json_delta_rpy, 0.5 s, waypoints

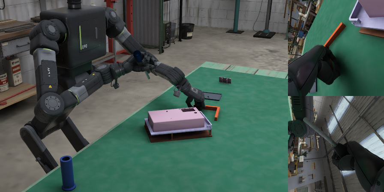R 407 21 280, 98 15 -10, -6 82 57, 0, tips 17 49 122, 23 58 124, 6 51 124, -10 38 75, -22 36 73. L 518 262 1, -9 29 -95, -95 -31 0, 0, tips 17 -38 106, 20 -51 108, 7 -45 65, -10 -42 59, -21 -41 53. Base. Camera 1086 -1271 719, -46 81 -37, 87 49 -1

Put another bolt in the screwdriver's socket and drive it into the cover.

{"right": {"position": {"x": -0.1, "y": 0.0, "z": 0.3}, "rotation": {"roll": -0.1, "pitch": 0.3, "yaw": 0.0}, "thumb": {"thumb_x": 0.6, "thumb_y": 8.8, "thumb_z": -3.6}, "index": {"index_x": -0.7, "index_y": -4.7, "index_z": -1.8}, "middle": {"middle_x": -0.2, "middle_y": -3.9, "middle_z": -1.8}, "ring": {"ring_x": -0.2, "ring_y": 2.7, "ring_z": -8.3}, "little": {"little_x": 0.9, "little_y": 3.4, "little_z": -12.9}}, "left": {"position": {"x": 1.0, "y": 0.2, "z": 7.4}, "thumb": {"thumb_x": 0.8, "thumb_y": -3.9, "thumb_z": -1.3}, "index": {"index_x": -0.1, "index_y": 3.0, "index_z": -2.8}, "middle": {"middle_x": 0.0, "middle_y": 0.0, "middle_z": -0.1}, "ring": {"ring_x": -0.1, "ring_y": 0.5, "ring_z": 0.1}, "little": {"little_x": 0.6, "little_y": 0.8, "little_z": 0.8}}}
